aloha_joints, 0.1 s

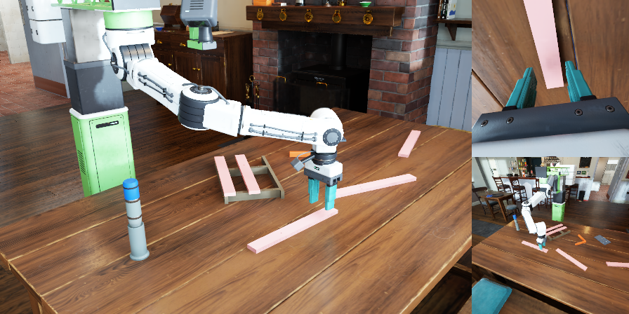R joints 4 79 -95 57 -97 80 140, 860 292 50, -1 0 -100, -100 -7 1, 47. Torso joints 371. Base. Camera 1649 -526 625, -77 52 -36, 57 82 -3
[0.065, 1.374, -1.655, 0.995, -1.693, 1.393, 2.450, 0.50, 0.371, 0.000, 0.000, 0.000]

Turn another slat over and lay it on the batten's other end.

[0.187, 1.387, -1.669, 1.104, -1.691, 1.404, 2.437, 0.50, 0.371, 0.000, 0.000, 0.000]
